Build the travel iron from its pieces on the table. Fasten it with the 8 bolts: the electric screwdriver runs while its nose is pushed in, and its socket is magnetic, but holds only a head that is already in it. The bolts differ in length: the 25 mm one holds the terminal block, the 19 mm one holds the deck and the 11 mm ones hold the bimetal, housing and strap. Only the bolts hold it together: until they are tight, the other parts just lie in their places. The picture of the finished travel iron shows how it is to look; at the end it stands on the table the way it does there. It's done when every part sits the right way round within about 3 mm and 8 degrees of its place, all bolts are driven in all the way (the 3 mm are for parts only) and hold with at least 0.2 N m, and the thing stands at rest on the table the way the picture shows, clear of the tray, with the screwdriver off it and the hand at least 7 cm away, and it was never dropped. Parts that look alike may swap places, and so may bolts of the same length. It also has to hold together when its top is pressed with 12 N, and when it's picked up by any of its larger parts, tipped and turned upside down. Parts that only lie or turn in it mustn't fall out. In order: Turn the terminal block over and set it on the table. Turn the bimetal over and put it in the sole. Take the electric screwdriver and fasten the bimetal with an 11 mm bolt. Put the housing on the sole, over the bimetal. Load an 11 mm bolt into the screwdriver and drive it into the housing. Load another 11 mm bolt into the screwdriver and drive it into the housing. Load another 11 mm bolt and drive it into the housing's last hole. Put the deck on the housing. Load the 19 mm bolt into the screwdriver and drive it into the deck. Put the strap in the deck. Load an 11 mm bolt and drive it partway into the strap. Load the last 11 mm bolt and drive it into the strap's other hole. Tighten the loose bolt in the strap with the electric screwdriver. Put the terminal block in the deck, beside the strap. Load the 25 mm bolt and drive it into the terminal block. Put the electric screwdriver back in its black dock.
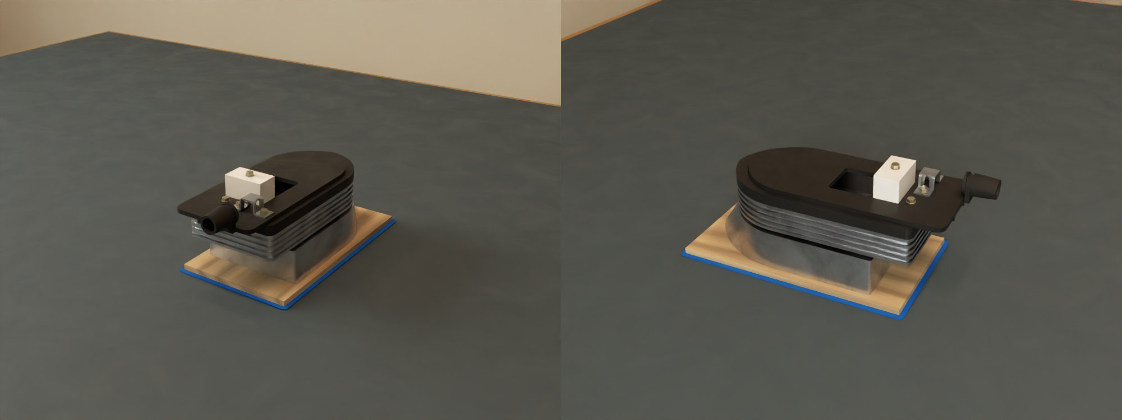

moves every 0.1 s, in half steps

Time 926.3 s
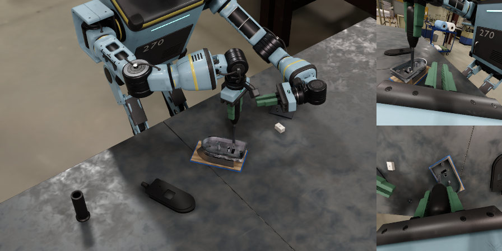C544 R524800581501600500443500418035e447755578 L545809606401508491491500600011e564802680

hold
hold
hold
hold
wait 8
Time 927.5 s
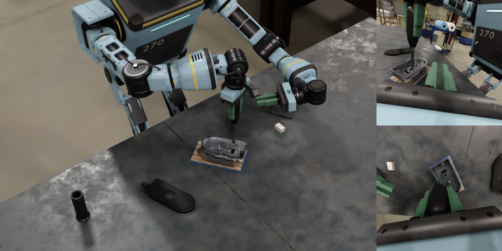C544 R524800581501600500443500418035e447755578 L545809606401508491491500600011e564802680

hold
hold
hold
hold
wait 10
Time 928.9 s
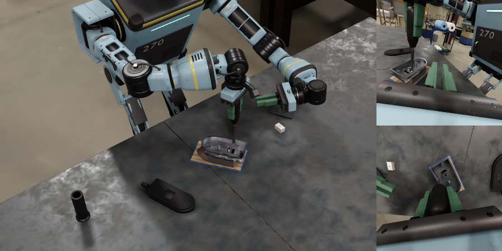C544 R524800581501600500443500418035e447755578 L545809606401508491491500600011e564802680

hold
hold
hold
hold
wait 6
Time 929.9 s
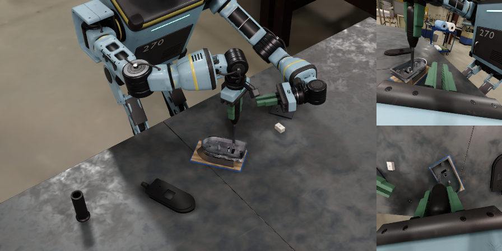C544 R524800581501600500443500418035e447755578 L545809606401508491491500600011e564802680

hold
hold
hold
hold
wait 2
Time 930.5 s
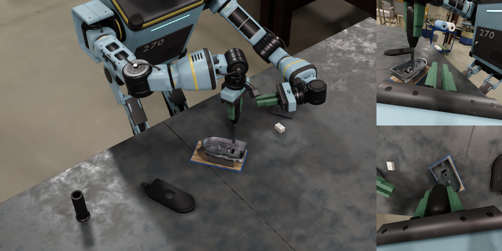C544 R524800581501600500443500418035e447755578 L545809606401508491491500600011e564802680

hold
hold
hold
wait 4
R500500500
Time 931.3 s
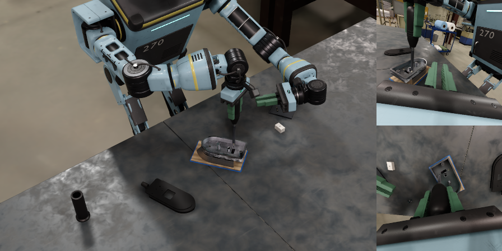C544 R524800581501600500443500418035e447755578 L545809606401508491491500600011e564802680

R500502500
R500504500
R498506498
R498508498
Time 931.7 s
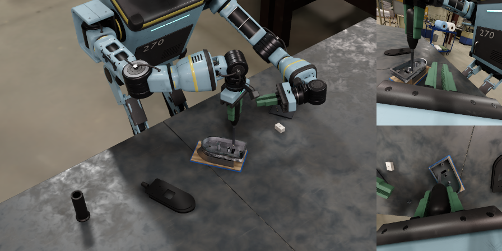C544 R524802581501600500443500418035e447756578 L545809606401508491491500600011e564802680

R500508500
R500506502
R500508500
R500508500
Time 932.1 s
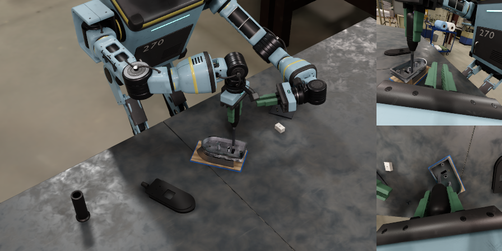C544 R524804581501600500443500418035e447757578 L545809606401508491491500600011e564802680

R500508500
R500508500
R500512500
R500514500 L500500500
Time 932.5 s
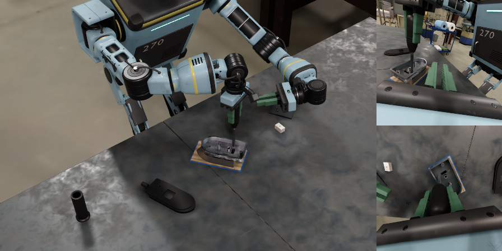C544 R524805581501600500443500418035e447758578 L545808606401508491491500600011e564802680

hold
hold
R500510500
hold
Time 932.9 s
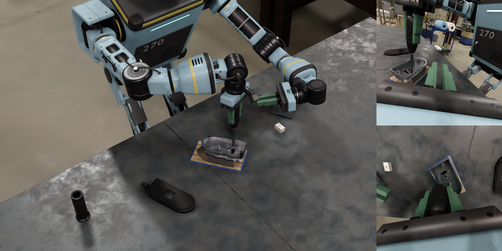C544 R524805581501600499443500418035e447758578 L545808606401508491491500600011e564802680

hold
hold
hold
R500510500
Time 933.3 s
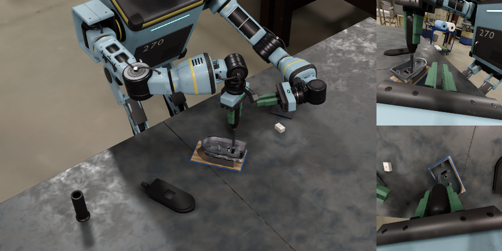C544 R524805581501600499443500418035e447758578 L545808606401508491491500600011e564802680

hold
hold
R500510500
hold
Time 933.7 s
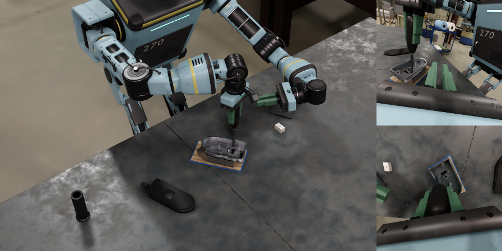C544 R524805581501600499443500418035e447758578 L545808606401508491491500600011e564802680

hold
R500510500
hold
hold
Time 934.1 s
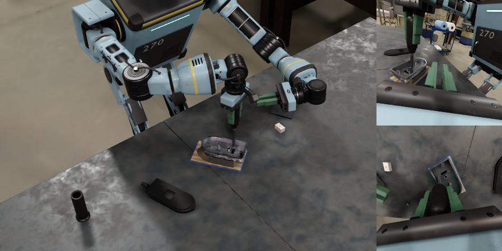C544 R524806581501600499443500418035e447758578 L545808606401508491491500600011e564802680

R500510500
hold
hold
R500510500
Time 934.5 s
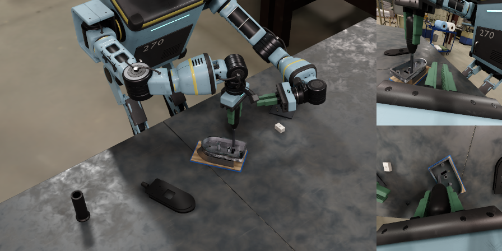C544 R524806581501600499443500418035e447758578 L545808606401508491491500600011e564802680

hold
hold
R500510500
hold
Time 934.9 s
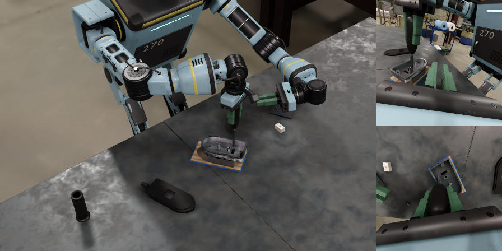C544 R524806581501600499443500418035e447758578 L545808606401508491491500600011e564802680

hold
R500510500
hold
hold
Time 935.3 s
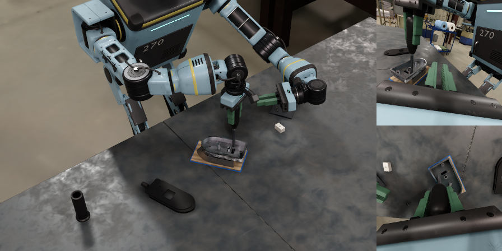C544 R524806581501600499443500418035e447758578 L545808606401508491491500600011e564802680

R500510500
hold
hold
R500510500
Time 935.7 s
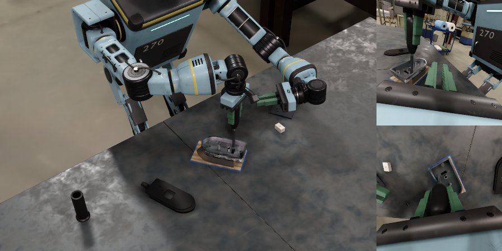C544 R524806581501600499443500418035e447758578 L545808606401508491491500600011e564802680

hold
hold
R500510500
hold
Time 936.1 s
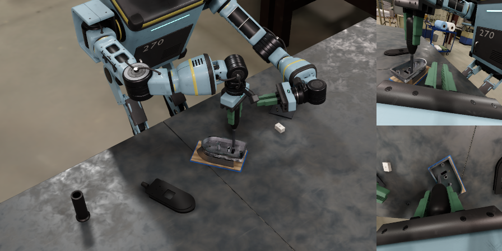C544 R524806581501600499443500418035e447758578 L545808606401508491491500600011e564802680

hold
hold
hold
hold
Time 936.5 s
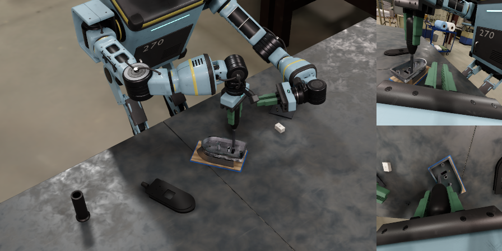C544 R524806581501600499443500418035e447758578 L545808606401508491491500600011e564802680

hold
hold
hold
hold
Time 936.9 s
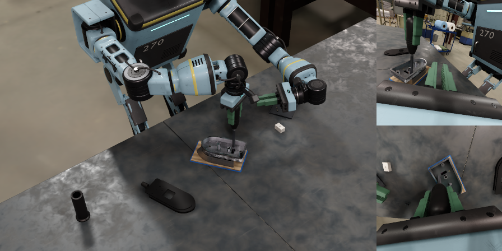C544 R524806581501600499443500418035e447758578 L545808606401508491491500600011e564802680

hold
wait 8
Re543690563
hold
hold
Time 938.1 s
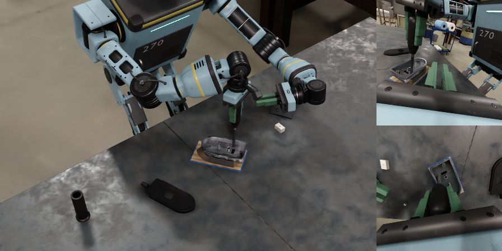C544 R525805582498600496446495416035e452771582 L545808606401508491491500600011e564803680

hold
hold
hold
hold
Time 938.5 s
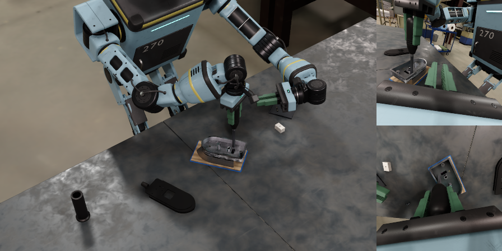C544 R524806581501600499443500418035e452781585 L545808606401509491491500600011e564802680

hold
R500510500500500500500
hold
hold
